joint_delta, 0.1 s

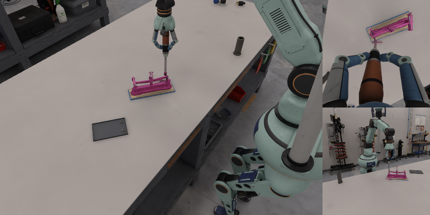R joints -1 30 79 0 63 -2, 555 4 229, -1 0 -100, 100 4 -1, 22, tips 0 -25 144, 15 7 142, -15 7 142. Torso joints 253. Base. Camera -11 782 836, 41 -55 -73, -80 -60 -1

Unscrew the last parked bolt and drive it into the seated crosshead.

R498500500497499284485t499529484i482484486m520481483 B500500500
